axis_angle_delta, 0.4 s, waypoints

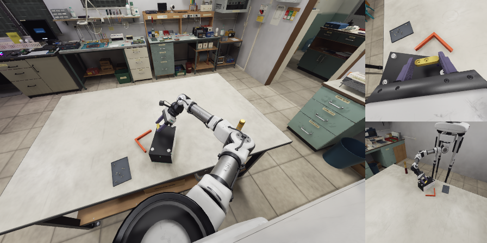R 771 -29 148, -1 74 -68, 100 -3 -5, 61. Base. Head -17 47. Camera 247 -24 720, 66 -20 -73, -29 -96 0

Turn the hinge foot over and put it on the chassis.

position: 4.2 -1.0 -1.1; rotation: 0.98 -0.12 0.14 21.1; gripper: 5.4
base: 0.0 0.0 0.0
head: 0.1 0.0
